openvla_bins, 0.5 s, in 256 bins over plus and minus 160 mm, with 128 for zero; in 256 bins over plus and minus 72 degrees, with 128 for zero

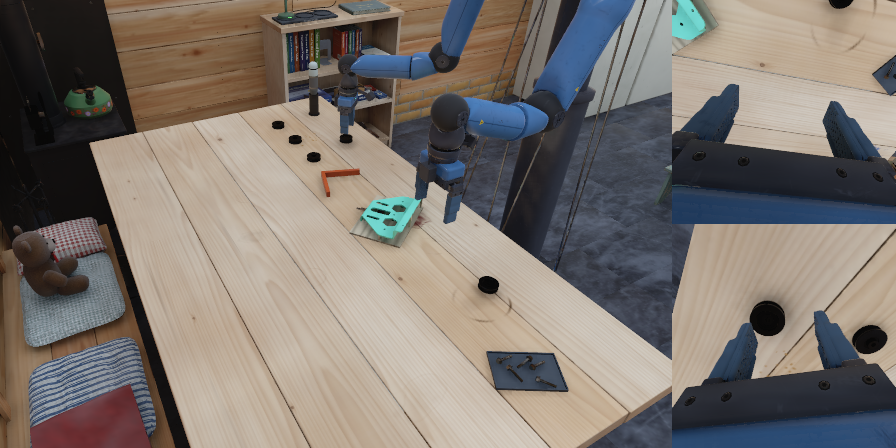R 41 -357 1840, -1 81 59, -29 56 -77, 64. L 223 -42 1134, -1 80 59, 48 53 -70, 94. Base. Camera 891, 1 -80 -60

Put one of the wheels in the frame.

127 124 151 128 133 131 174 128 128 128 128 128 128 255 128 128 128
